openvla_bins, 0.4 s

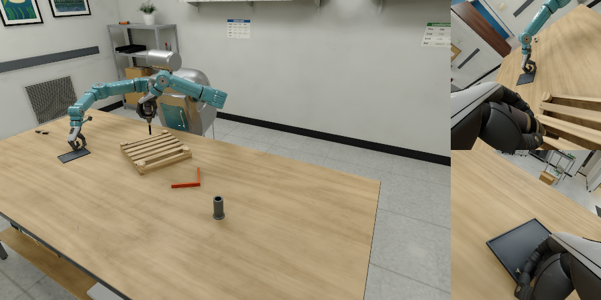R -833 -2 1595, 30 82 49, -41 58 -71, 0, tips 18 40 106, 19 52 108, 7 44 68. L -395 -176 1412, 2 87 49, 100 -2 -1, 25, tips 18 -27 124, 24 -67 124, 5 -67 123. Base. Camera 761, -2 -87 -49

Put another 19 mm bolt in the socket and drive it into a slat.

127 116 121 128 129 127 0 128 128 128 128 128 128 128 128 125 128 128 128 128 128 128 27 128 128 128 128 128 128 128 128 128 128 128 128
